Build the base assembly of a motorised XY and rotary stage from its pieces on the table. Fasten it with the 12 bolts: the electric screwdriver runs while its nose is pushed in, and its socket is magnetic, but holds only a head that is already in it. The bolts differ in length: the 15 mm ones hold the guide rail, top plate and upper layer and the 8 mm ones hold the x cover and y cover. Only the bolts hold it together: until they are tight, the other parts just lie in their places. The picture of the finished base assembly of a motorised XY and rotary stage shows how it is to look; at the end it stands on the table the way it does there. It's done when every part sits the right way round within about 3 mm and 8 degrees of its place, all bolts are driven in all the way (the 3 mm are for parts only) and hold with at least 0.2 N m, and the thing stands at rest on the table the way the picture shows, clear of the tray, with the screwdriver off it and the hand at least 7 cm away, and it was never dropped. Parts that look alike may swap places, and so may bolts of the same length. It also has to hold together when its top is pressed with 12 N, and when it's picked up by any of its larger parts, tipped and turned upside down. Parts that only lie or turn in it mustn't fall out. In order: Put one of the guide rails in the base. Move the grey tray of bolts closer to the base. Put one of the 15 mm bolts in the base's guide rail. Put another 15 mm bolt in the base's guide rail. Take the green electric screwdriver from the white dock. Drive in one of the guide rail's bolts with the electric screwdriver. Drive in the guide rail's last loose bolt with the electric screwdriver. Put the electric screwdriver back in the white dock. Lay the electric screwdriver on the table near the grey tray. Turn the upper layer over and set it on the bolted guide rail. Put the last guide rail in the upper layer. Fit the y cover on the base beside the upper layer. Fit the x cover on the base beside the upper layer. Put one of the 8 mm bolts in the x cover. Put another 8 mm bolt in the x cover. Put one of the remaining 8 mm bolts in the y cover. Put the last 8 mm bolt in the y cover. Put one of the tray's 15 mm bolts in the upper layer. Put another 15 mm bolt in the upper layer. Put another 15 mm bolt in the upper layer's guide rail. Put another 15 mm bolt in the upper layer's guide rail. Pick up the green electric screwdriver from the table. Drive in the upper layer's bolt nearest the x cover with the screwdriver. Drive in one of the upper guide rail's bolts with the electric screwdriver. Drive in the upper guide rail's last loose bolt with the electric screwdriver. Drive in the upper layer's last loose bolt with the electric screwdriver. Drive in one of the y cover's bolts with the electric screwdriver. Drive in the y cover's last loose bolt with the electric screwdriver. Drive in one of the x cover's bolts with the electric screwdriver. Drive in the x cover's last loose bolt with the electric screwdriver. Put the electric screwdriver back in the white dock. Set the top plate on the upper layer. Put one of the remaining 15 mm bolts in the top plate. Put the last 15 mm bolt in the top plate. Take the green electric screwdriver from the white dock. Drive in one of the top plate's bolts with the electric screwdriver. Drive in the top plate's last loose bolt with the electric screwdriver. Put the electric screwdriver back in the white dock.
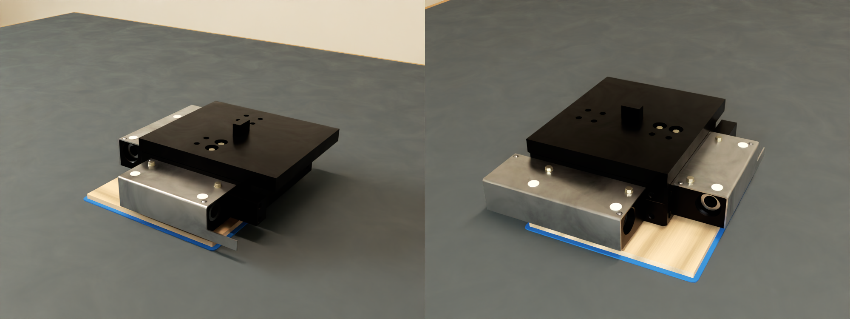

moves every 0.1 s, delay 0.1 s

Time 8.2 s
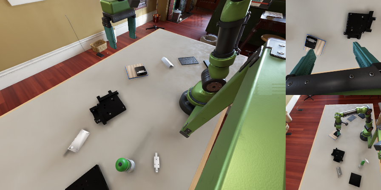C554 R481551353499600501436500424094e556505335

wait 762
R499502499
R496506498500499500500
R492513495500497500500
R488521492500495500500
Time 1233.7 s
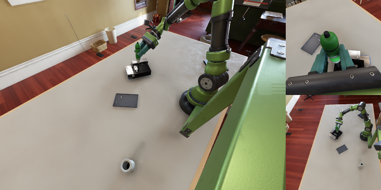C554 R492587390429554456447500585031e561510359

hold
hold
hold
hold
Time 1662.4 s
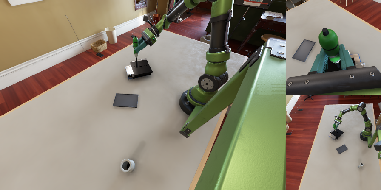C554 R488584399421554469463500593031e559510357

hold
hold
hold
hold
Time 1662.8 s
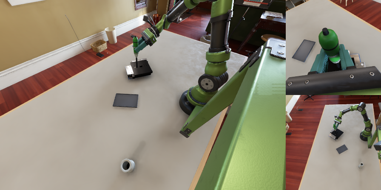C554 R488584399421554469463500593031e559510357

hold
hold
hold
hold
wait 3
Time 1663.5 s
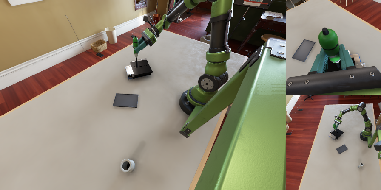C554 R488584399421554469463500593031e559510357

hold
hold
hold
hold
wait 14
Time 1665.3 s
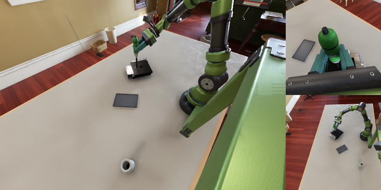C554 R488585399421554469463500593031e559510357

hold
hold
hold
hold
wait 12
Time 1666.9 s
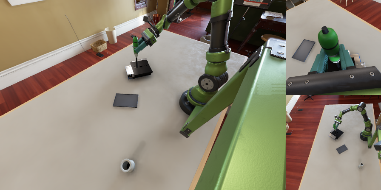C554 R488585399421554469463500593031e559510357

hold
hold
hold
hold
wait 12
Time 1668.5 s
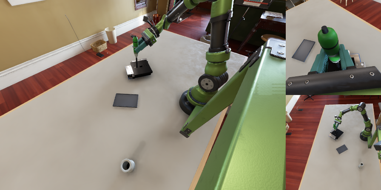C554 R488585399422554469463500593031e559510357

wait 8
R501502500
R501501500
R501499500
R500495500
